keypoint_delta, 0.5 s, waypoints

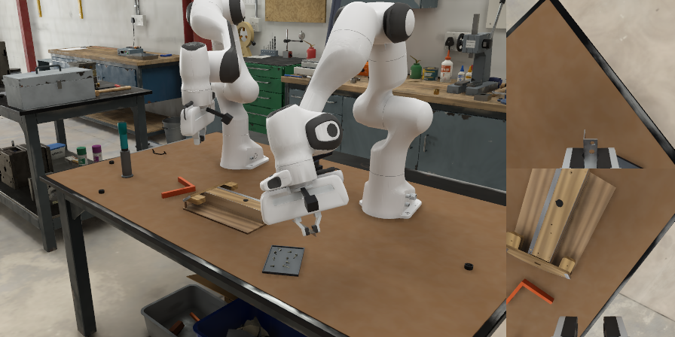R -171 411 1477, 1 100 0, -25 0 -97, 22. L 124 506 1034, 23 92 -31, -97 19 -15, 10. Camera 686, 0 33 95, 100 1 0

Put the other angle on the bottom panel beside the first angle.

R500500500501500500501500500 L453468679481506519462519543
